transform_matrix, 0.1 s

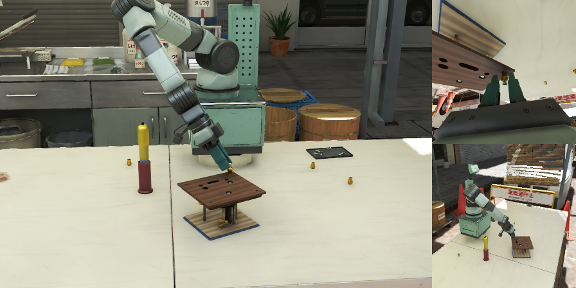R 396 -43 136, 19 53 -83, -96 27 -5, 22. Camera 1838 -210 707, -94 9 -33, 9 100 1
matrix: -0.198 -0.963 0.185 0.396 -0.807 0.267 0.527 -0.043 -0.556 -0.046 -0.830 0.136; gripper: 0.022

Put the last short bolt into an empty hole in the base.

matrix: -0.198 -0.963 0.186 0.395 -0.807 0.267 0.527 -0.042 -0.556 -0.046 -0.830 0.138; gripper: 0.021
